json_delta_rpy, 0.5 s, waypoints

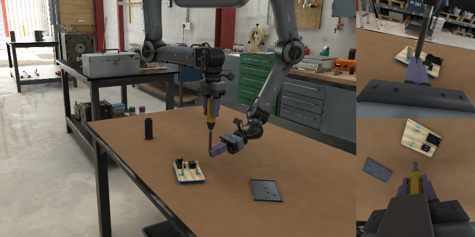R 236 82 246, 0 0 -100, -46 -89 0, 32. L 225 91 81, 74 -62 -28, -64 -77 0, 1. Base. Camera 1417 395 594, -89 -34 -29, -36 93 1

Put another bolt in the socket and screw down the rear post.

{"right": {"position": {"x": 1.1, "y": 0.0, "z": 0.9}, "rotation": {"roll": 0.1, "pitch": 0.2, "yaw": -25.0}, "grip": 0.00}, "left": {"position": {"x": 0.3, "y": 0.3, "z": -0.1}, "grip": 0.00}, "base": {"forward": -0.1, "left": 0.1, "turn_left": 0.0}}
